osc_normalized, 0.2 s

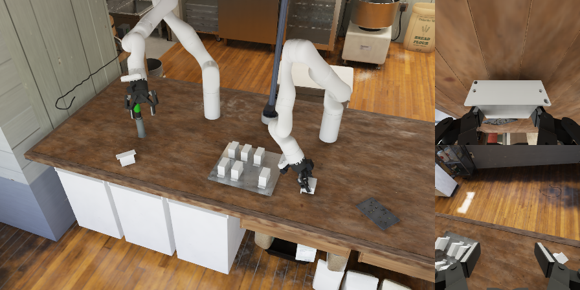R 605 -419 335, 53 32 -79, 24 -94 -22, 85. L 482 303 43, 0 51 -86, -100 0 0, 65. Camera 1689 368 1190, -72 -30 -62, -36 93 -3

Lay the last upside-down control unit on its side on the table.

[-0.032, -0.134, -0.092, 0.013, -0.104, 0.150, -1.00, -0.003, 0.002, -0.037, 0.000, 0.000, 0.000, -0.31]
